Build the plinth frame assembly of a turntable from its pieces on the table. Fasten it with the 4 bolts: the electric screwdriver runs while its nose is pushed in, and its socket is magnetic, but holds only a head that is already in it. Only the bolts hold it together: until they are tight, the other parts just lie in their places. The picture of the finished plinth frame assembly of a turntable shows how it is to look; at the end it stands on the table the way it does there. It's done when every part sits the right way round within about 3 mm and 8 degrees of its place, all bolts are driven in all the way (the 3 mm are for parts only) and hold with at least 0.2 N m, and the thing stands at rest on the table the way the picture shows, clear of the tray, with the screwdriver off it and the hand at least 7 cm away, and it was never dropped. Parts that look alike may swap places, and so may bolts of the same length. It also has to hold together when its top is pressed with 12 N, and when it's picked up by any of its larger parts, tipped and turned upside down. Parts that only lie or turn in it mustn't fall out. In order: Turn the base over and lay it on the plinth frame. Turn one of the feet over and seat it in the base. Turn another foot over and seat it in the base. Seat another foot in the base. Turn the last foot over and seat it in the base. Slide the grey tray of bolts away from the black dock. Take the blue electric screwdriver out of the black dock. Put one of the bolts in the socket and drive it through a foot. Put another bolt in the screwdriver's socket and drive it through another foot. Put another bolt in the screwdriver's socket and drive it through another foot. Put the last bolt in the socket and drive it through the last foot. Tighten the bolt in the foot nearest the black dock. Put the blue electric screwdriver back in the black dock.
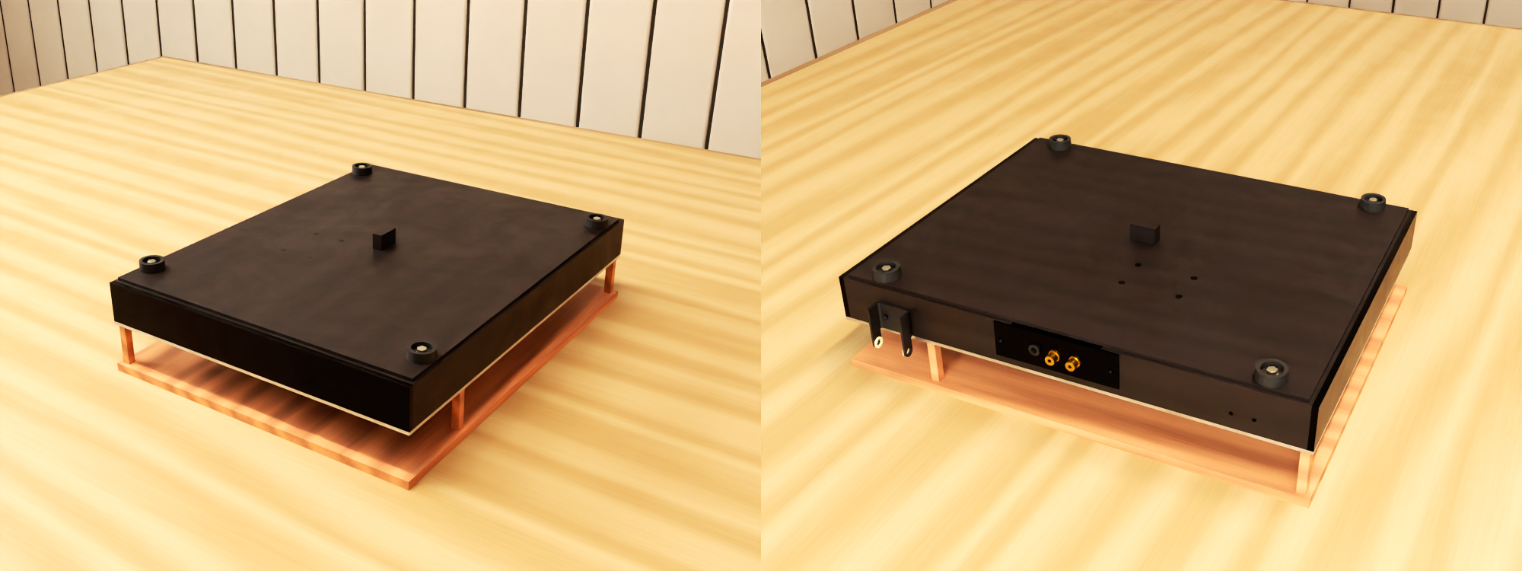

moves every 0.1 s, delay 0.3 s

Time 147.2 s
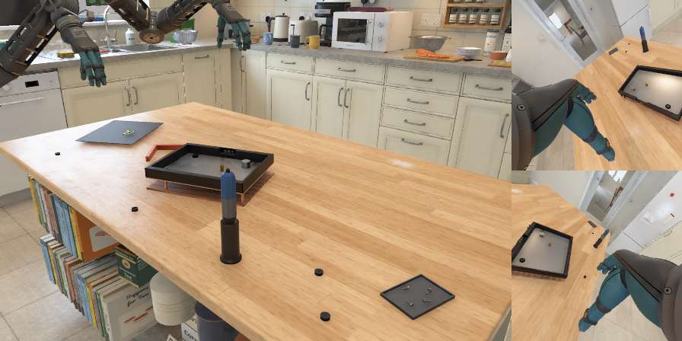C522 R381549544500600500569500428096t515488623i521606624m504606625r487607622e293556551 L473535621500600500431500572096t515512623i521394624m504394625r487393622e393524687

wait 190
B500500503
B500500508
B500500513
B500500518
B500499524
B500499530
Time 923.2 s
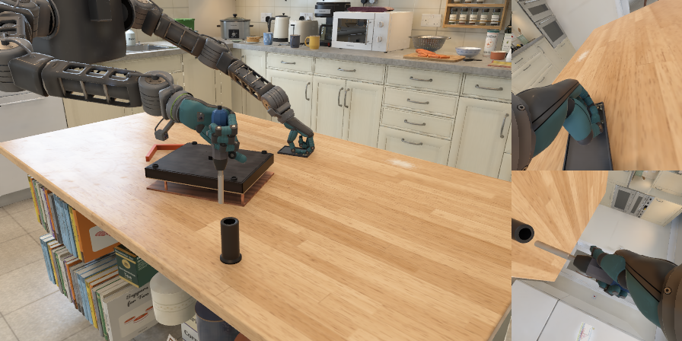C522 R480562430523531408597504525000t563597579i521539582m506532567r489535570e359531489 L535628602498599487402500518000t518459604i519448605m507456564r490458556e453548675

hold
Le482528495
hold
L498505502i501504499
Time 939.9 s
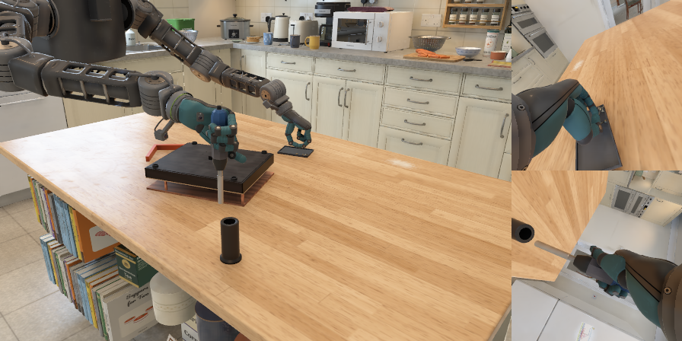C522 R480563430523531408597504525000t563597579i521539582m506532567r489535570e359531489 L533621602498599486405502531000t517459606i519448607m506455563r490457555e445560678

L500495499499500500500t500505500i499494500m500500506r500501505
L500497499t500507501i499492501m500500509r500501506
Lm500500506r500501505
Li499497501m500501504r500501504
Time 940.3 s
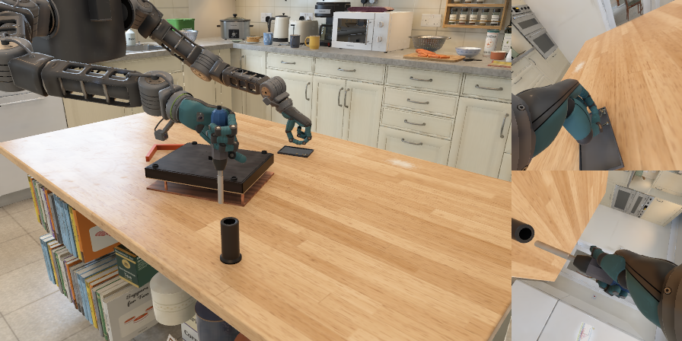C522 R480563430523531408597504525000t563597579i521539582m506532567r489535570e359531489 L533618602498599486405502531000t518459606i520448607m506456566r490458559e445560679

Ri500499495
hold
hold
Rm499502495
hold
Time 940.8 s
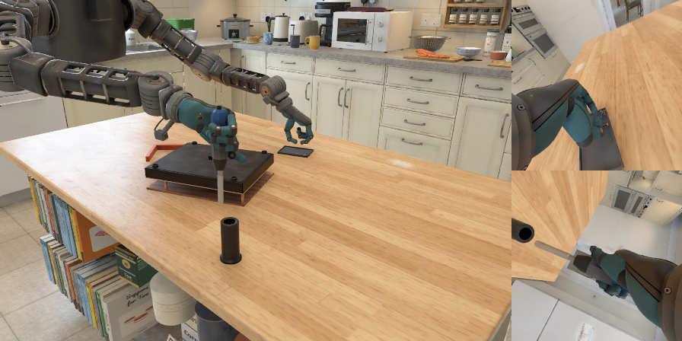C522 R480563430523531408597504525000t563597579i521538582m506532567r489535570e359531489 L533618602498599486405503531001t518465607i518441608m507457574r490460566e445560680

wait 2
Rr500501496 L501500501
L501500502500502500500
L502501504500503500500
Rm500502495 L503502506500505500500
L503504507500506500500
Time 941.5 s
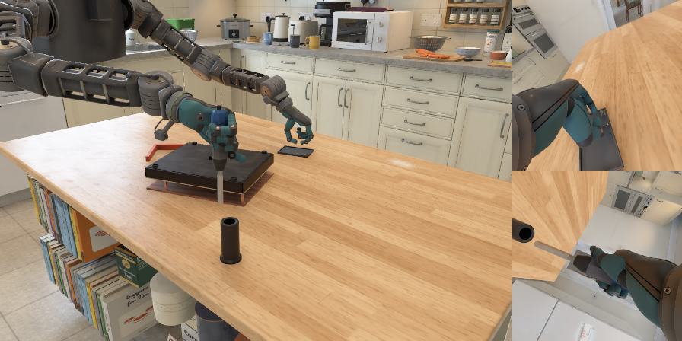C522 R480563430523531408597504525000t563597579i521538582m505531567r489535569e359531489 L533618602498599486405503531001t518465607i518441608m507457574r490460566e445560680

L503506507501506500500
L502506506501505500500
L501505504500503501500
L501503503
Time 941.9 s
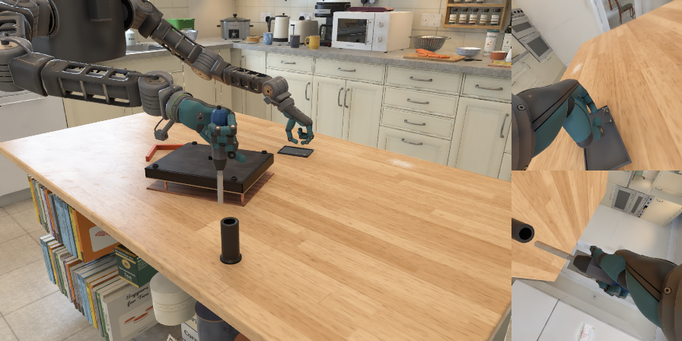C522 R480563430523531408597504525000t563597579i521538582m506531567r489535569e359531489 L534619605497599486408502538001t518465607i518441608m507457574r490460566e446559681

hold
Ri500499495
L500500499
hold
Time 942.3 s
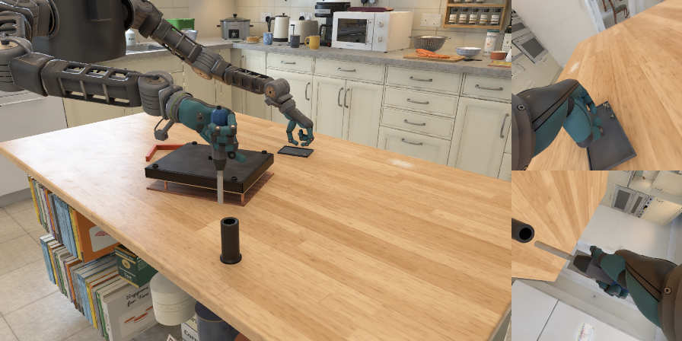C522 R480563430523531408597504525000t563597579i521538582m506531567r489535569e359531489 L534621607495599487409501542001t518465607i518441608m507457574r490460566e446559681

Rm499502494
hold
hold
Rr499501496
hold
